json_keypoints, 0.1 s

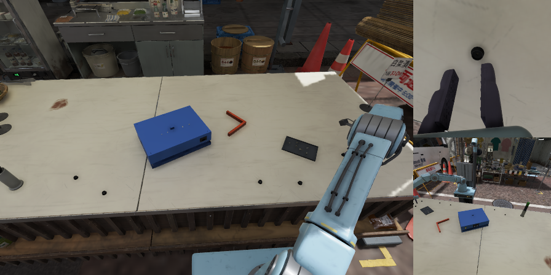R 554 -483 46, 8 9 -99, 71 -70 -1, 28. Base. Camera 21 180 705, 69 -4 -72, -6 -100 0
{"arm": {"points": [544.4, -494.0, 164.8, 537.5, -465.9, 45.9, 571.4, -499.4, 45.6]}, "base": [0.0, 0.0, 0.000]}

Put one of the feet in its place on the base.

{"arm": {"points": [544.2, -492.8, 159.8, 537.5, -464.9, 40.9, 571.5, -498.4, 40.7]}, "base": [0.1, 0.2, 0.000]}
